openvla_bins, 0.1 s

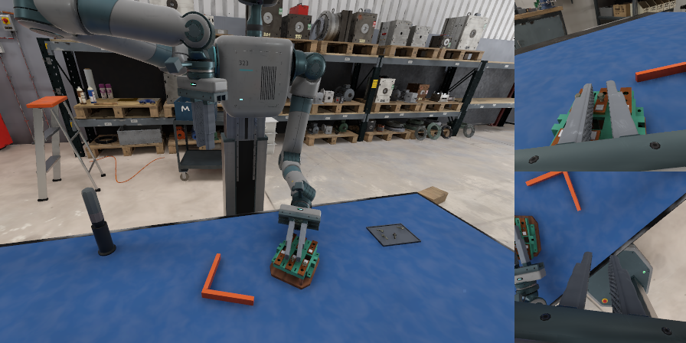R -140 -77 630, -3 90 44, -82 -28 51, 24. L 99 230 640, -26 59 -76, -97 -13 22, 20. Base. Camera 551, 4 -90 -44

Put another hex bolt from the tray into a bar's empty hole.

128 128 128 128 128 128 48 131 121 126 130 135 121 39 128 128 128
